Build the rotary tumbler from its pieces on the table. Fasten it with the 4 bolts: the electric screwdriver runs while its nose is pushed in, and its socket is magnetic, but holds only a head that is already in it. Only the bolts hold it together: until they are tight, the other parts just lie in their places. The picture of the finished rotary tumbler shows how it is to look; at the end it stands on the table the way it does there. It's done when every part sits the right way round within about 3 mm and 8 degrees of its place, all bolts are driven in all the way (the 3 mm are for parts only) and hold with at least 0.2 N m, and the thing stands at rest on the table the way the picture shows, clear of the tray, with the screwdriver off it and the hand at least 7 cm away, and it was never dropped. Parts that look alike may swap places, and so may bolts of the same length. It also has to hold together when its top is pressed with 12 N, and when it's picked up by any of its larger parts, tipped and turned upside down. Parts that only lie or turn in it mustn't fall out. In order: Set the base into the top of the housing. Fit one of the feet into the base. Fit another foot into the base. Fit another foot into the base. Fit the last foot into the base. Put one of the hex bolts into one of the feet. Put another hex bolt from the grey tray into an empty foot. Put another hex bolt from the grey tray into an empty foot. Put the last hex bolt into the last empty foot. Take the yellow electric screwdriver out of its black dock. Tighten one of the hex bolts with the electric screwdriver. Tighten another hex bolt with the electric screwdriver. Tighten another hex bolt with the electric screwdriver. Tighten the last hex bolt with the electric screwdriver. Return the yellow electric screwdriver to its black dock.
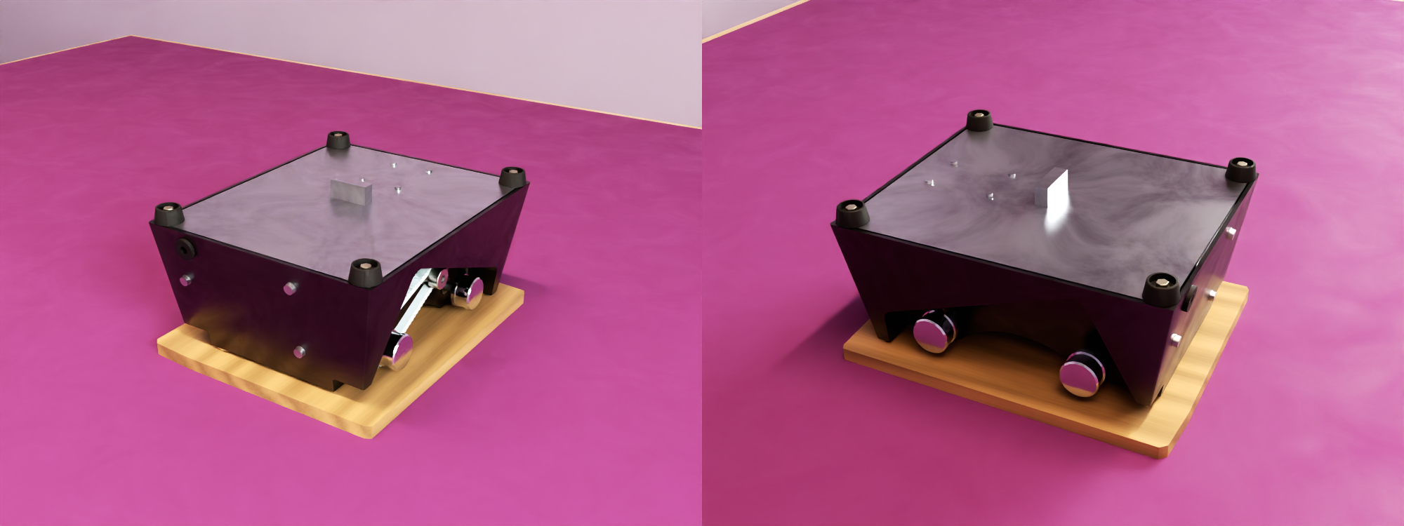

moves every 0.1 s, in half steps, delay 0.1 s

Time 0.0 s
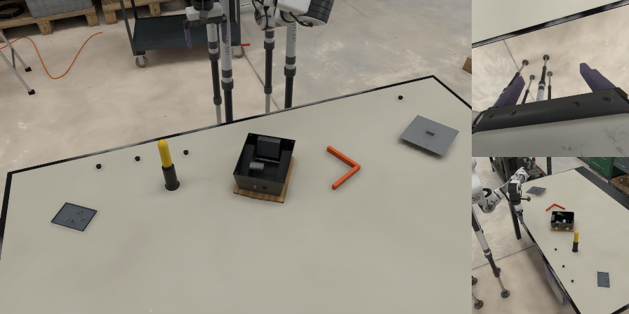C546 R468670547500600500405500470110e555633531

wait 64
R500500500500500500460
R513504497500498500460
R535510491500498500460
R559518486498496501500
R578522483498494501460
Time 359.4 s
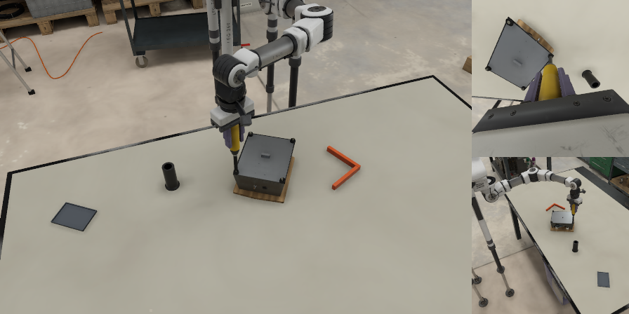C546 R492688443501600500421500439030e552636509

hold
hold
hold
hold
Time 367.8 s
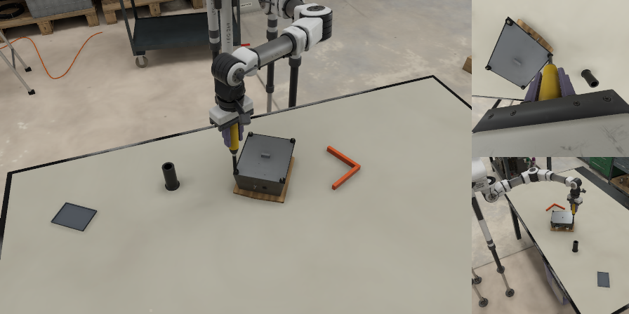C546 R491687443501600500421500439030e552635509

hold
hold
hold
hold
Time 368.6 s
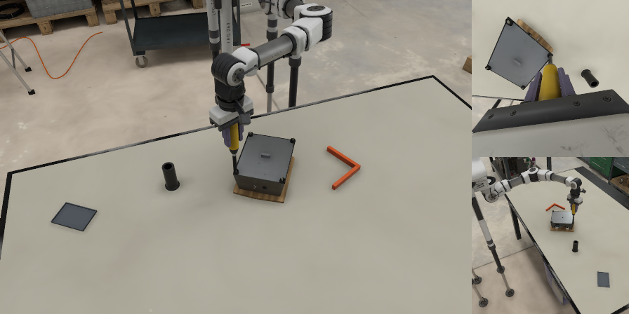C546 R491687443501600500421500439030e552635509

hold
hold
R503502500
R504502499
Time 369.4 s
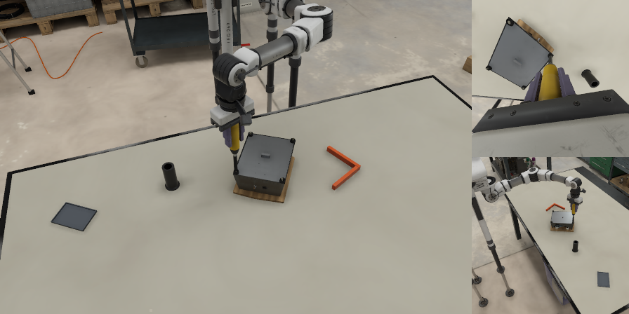C546 R492687443500600500421500439030e552635509

R500500500
hold
hold
hold
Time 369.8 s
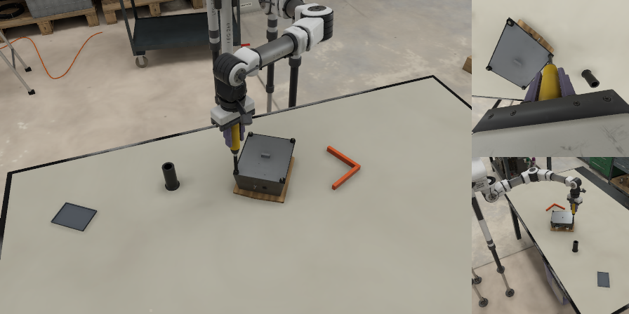C546 R492687443500600500421500439030e552635509

hold
hold
hold
hold
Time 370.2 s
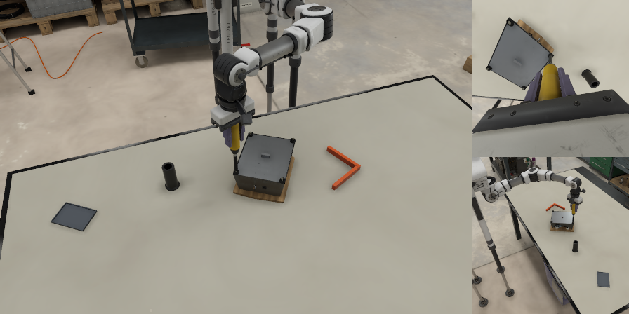C546 R492687443500600500421500439030e552635509

hold
hold
hold
R500502500
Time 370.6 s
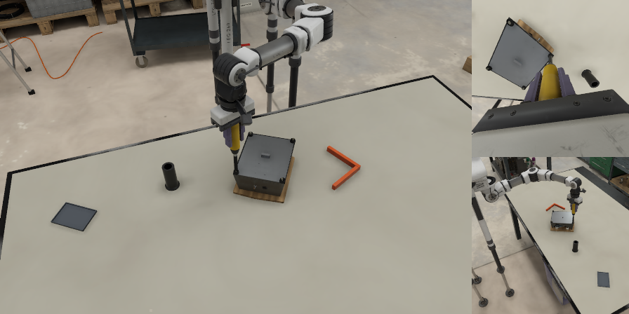C546 R492687443500600500421500439030e552635509

R500508500
R500512500
hold
R502508499
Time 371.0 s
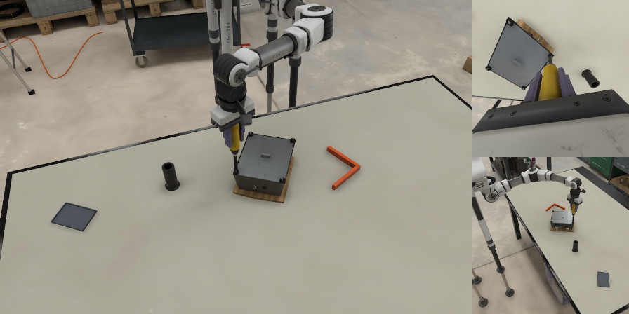C546 R492688443500600500421500439030e552636509

R502508499
R502510499
hold
hold
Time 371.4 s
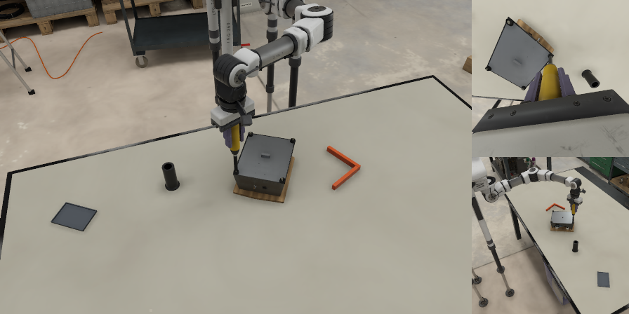C546 R492688443500600500421500439030e552636509

R502510499
hold
hold
R502510499
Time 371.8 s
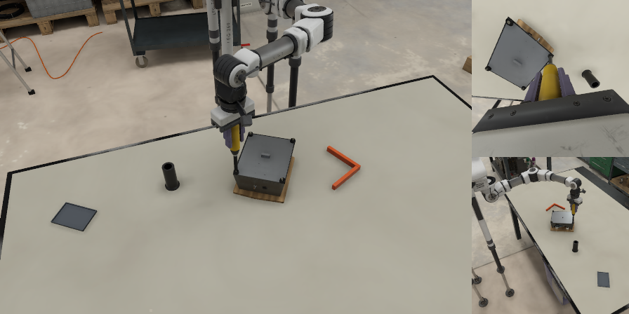C546 R492688443500600500421500439030e553636509

hold
hold
hold
hold
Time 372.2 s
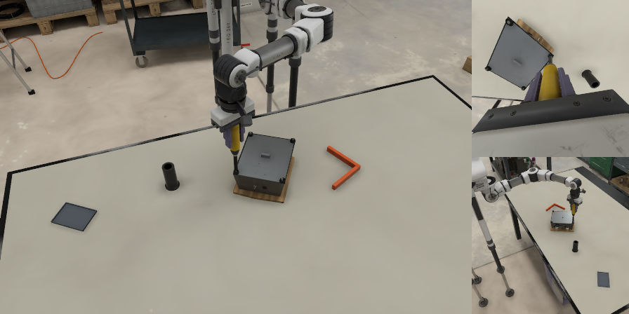C546 R492688443500600500421500439030e553636509

R502512499
hold
R502510499
hold
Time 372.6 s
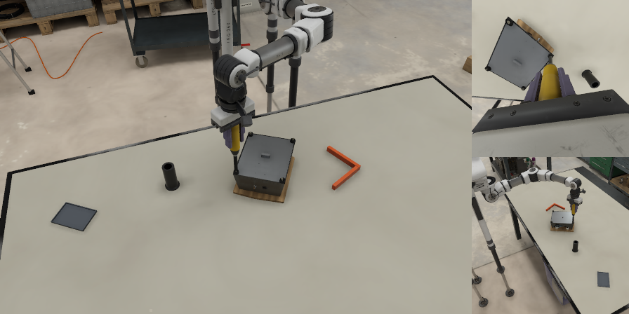C546 R492688443500600500421500439030e553636509

hold
hold
hold
hold
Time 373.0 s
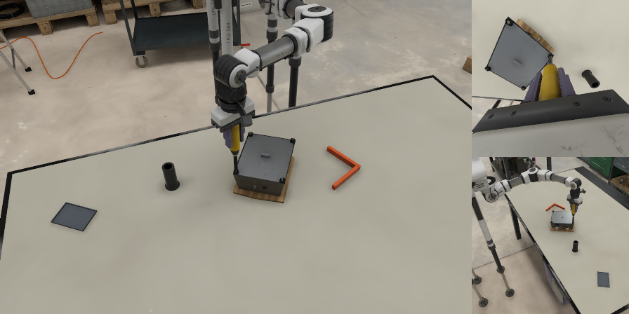C546 R492688443500600500421500439030e553636509

hold
hold
hold
hold
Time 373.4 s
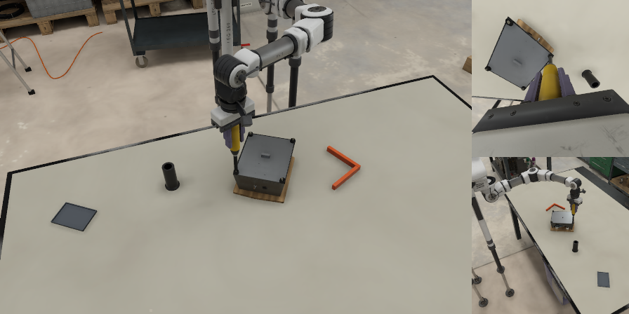C546 R492688443500600500421500439030e553636509

hold
R502512499
hold
R502510499
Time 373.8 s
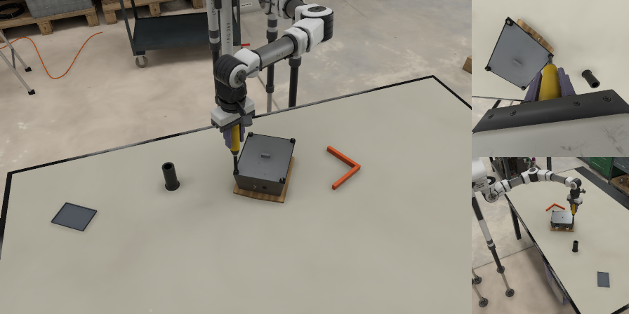C546 R492688443500600500421500439030e553636509

hold
hold
hold
hold
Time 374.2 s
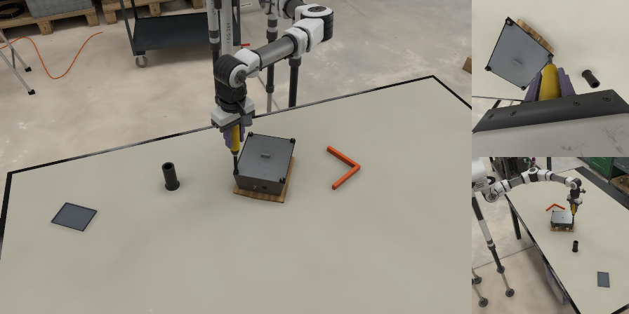C546 R492688443500600500421500439030e553636509

hold
hold
hold
hold
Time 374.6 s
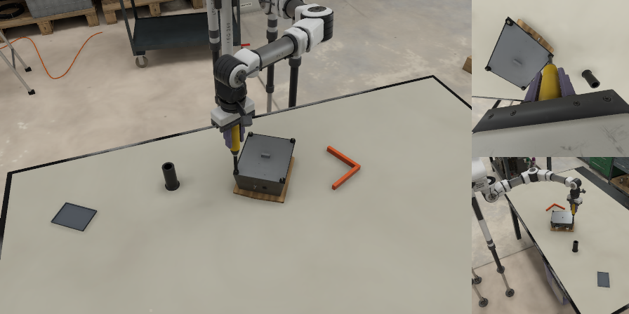C546 R492688443500600500421500439030e553636509

hold
hold
hold
hold
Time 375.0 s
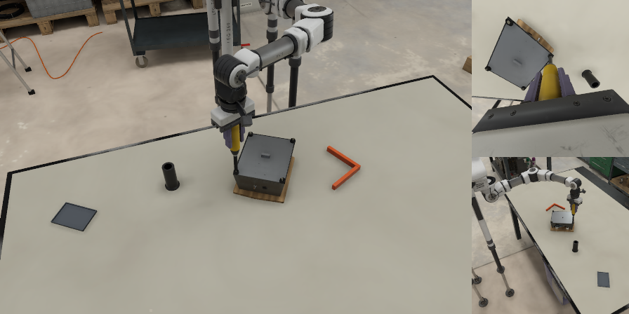C546 R492688443500600500421500439030e553636509

hold
hold
hold
hold
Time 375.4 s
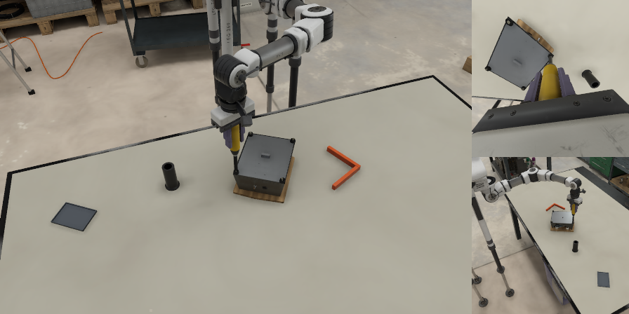C546 R492688443500600500421500439030e553636509

hold
hold
hold
hold
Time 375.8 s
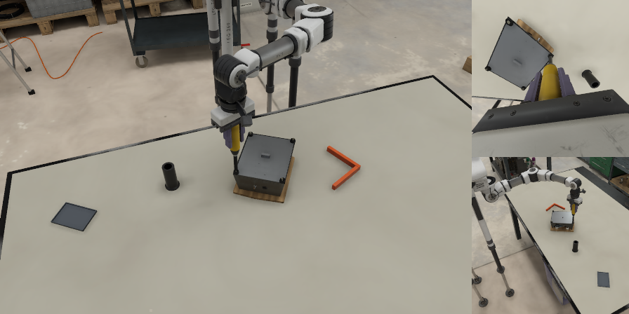C546 R492688443500600500421500439030e553636509

R502504499
R502492499
R503482497
R506476492
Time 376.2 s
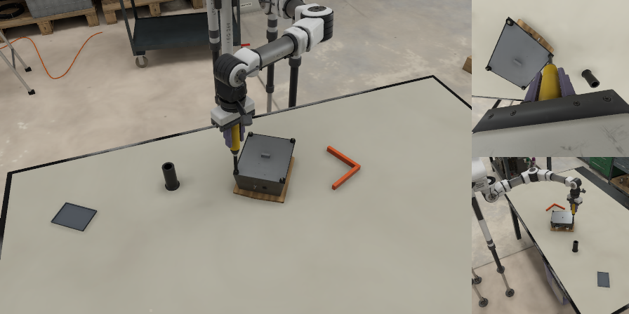C546 R492687443500600500421500439030e553636509

R509474489
R512482487
R511494488
hold
